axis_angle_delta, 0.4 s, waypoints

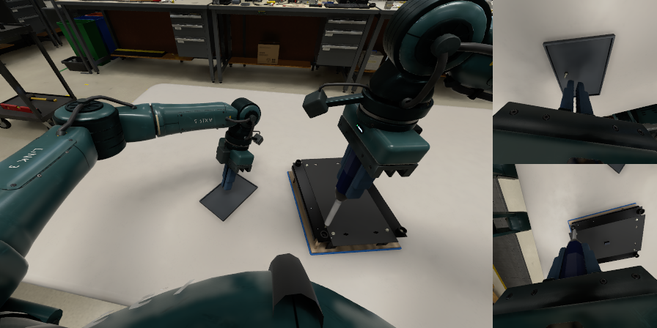R 349 -115 989, -1 -1 -100, 98 22 -1, 29. L 463 133 795, -34 20 -92, -74 -66 13, 6. Base. Head 10 45. Camera 110 14 1245, 70 12 -71, 17 -98 0

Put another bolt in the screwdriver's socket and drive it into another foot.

right position: -0.7 -0.7 -1.1; rotation: 0.02 -0.06 1.00 2.4; gripper: 0.0
left position: 0.8 1.2 0.1; rotation: 0.98 -0.06 0.17 11.3; gripper: 0.8
